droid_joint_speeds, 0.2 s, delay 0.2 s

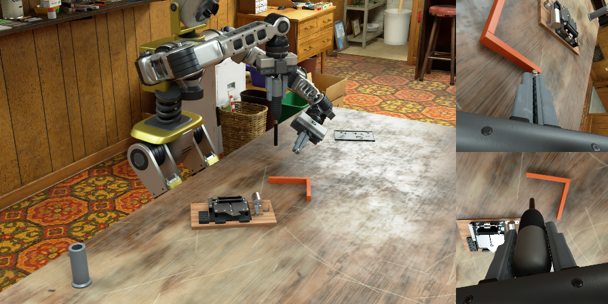R joints 109 34 -87 91 -73 103 -78, 451 -140 304, 0 0 -100, 67 74 0, 33. L joints 50 35 -65 90 -70 49 -18, 458 -5 86, 1 -88 -48, -72 -34 61, 2. Torso joints 360. Base. Camera 1278 -1694 853, -50 78 -38, 84 53 -2

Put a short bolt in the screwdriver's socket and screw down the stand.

[0.00, 0.00, 0.00, 0.00, 0.00, 0.00, 0.00, 1.00, -0.28, -0.53, 0.26, -0.30, 0.05, -0.07, -1.65, 1.00, 0.000, 0.000, 0.000, 0.00]
